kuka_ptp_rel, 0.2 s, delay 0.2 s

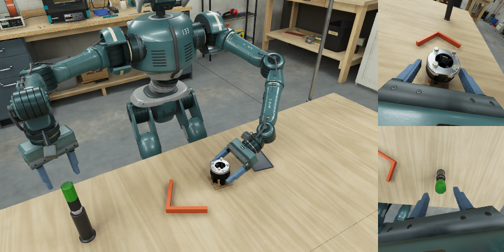R joints 94 60 -81 63 86 -102 -16, 517 -492 247, 0 0 -100, 32 -95 0, 60. L joints 73 24 -107 67 -15 39 -102, 523 -21 47, 0 -89 -46, -100 0 0, 92. Torso joints 361. Base. Camera 1119 -418 721, -75 35 -56, 46 89 -5

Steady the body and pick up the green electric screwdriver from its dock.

L: GRIP(55.0)
